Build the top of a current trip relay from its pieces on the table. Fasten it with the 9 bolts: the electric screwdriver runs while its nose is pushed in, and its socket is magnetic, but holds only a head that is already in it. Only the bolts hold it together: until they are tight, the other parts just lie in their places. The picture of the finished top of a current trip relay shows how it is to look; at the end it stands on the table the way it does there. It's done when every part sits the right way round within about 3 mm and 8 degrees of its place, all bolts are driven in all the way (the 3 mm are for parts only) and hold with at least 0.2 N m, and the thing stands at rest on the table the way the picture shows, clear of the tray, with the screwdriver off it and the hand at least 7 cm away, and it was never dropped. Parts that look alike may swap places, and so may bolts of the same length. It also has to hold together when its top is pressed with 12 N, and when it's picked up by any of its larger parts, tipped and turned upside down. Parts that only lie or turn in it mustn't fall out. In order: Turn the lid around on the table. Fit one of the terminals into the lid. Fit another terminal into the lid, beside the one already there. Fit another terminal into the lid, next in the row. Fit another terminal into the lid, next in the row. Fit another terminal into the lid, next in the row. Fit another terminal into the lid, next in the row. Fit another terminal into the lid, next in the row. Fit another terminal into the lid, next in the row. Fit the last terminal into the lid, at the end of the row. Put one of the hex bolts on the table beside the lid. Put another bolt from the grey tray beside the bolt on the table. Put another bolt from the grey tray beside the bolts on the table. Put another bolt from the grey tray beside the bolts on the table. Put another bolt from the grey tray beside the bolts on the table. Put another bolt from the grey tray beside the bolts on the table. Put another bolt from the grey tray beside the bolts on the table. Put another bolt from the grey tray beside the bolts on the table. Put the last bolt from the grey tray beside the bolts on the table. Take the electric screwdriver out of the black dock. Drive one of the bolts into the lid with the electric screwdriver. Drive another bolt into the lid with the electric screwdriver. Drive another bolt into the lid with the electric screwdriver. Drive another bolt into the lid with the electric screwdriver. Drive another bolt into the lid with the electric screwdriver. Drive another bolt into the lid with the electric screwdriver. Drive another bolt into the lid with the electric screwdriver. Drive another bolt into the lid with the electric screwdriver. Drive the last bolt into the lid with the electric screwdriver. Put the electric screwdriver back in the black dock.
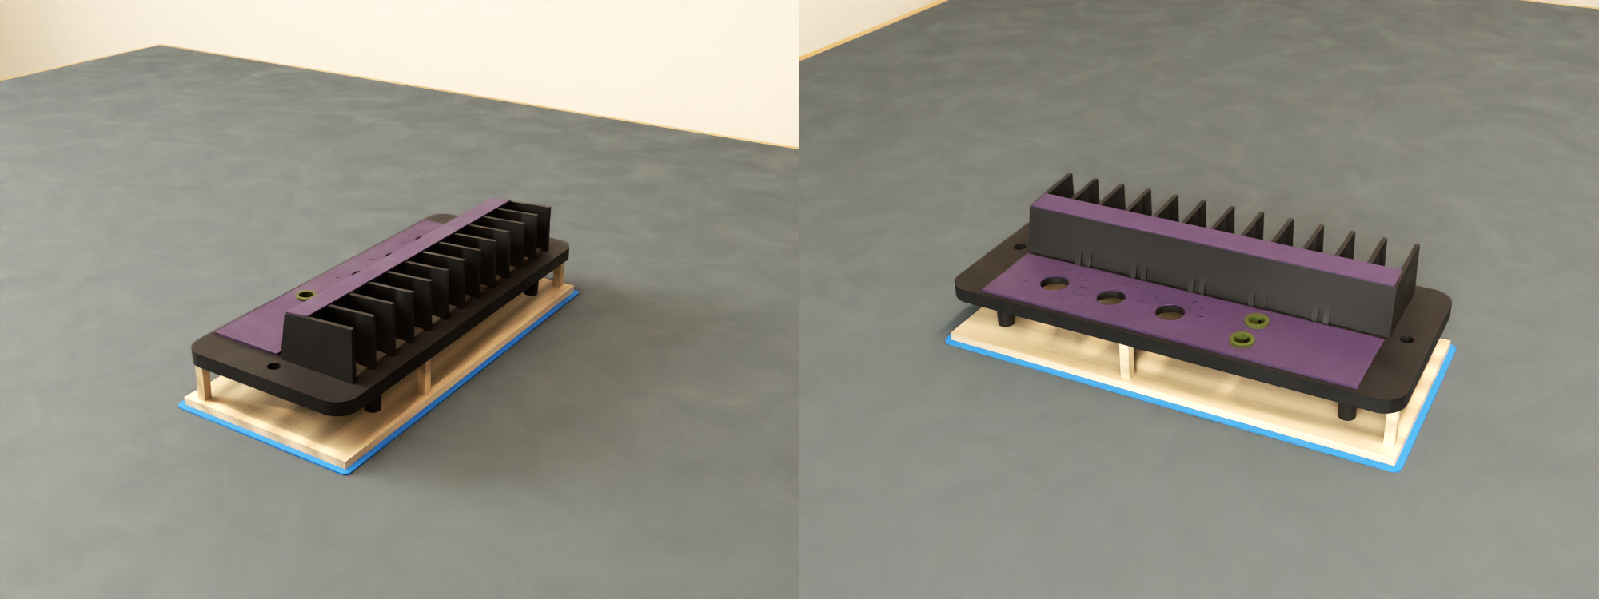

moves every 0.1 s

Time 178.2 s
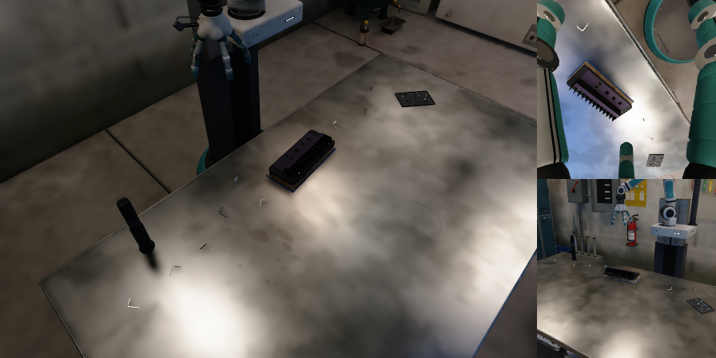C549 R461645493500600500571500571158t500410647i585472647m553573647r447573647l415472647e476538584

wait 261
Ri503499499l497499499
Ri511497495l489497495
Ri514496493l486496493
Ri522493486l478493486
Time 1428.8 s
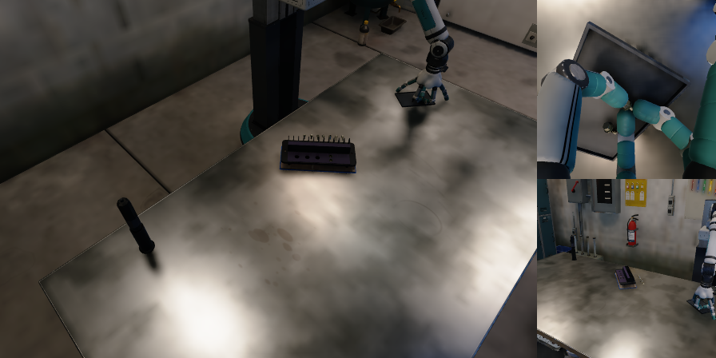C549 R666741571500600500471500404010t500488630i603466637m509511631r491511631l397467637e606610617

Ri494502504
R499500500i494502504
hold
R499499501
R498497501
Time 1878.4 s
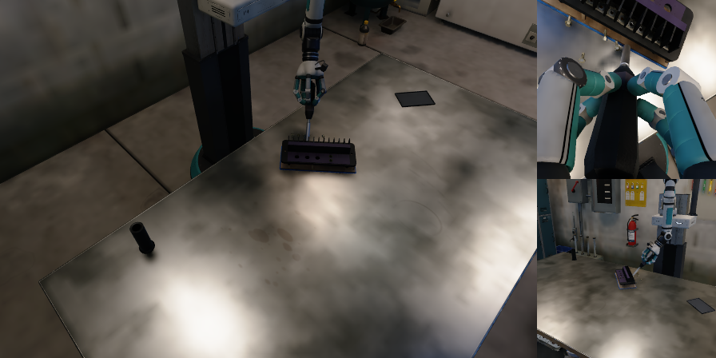C549 R536708524498577437413530539026t500478643i515495643m505517642r481515644l475489645e534558565

R499503500t497524484
R500501501t497524484
R501500501t497524484
R502499502t497524484
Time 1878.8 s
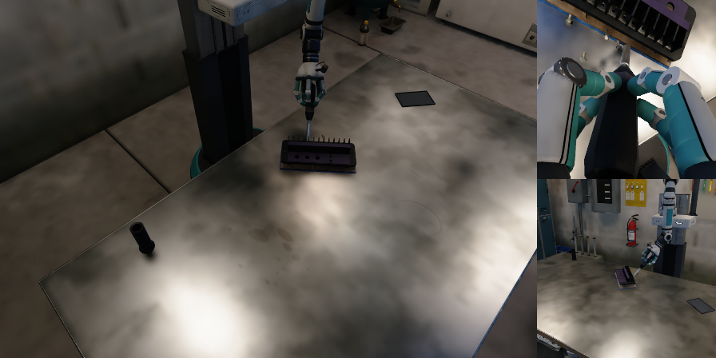C549 R537709524498577436413530539026t500478643i515495643m505517642r481515644l475489645e535559565

R502499502t497524484
R501499502t497524484
R501498502t497524484
R501498503t497524484
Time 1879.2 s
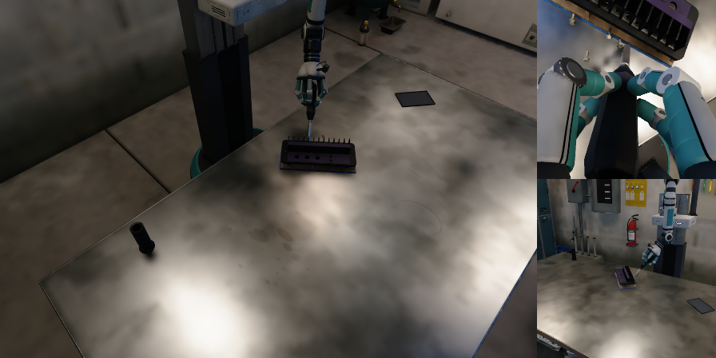C549 R538709525498577436413530539026t500478643i515495643m505517642r481515644l475489645e536559566

R502498503t497524484
Rt497524484
R501499501t497524484
R501499501t497524484
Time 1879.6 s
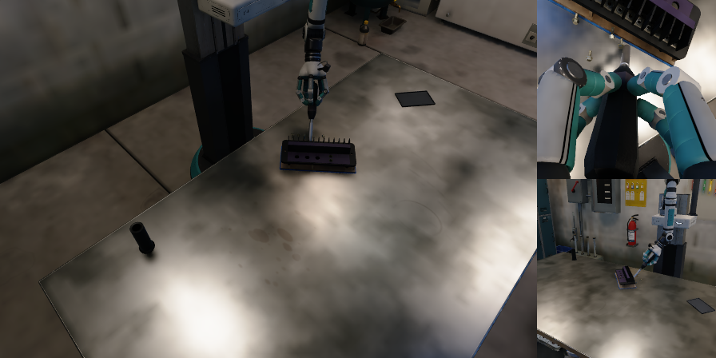C549 R539709526498577436413530539026t500478643i515495643m505517642r481515644l475489645e536559567

Rt497524484
R500498501t497524484
Rt497524484l538517468
Rt497524484
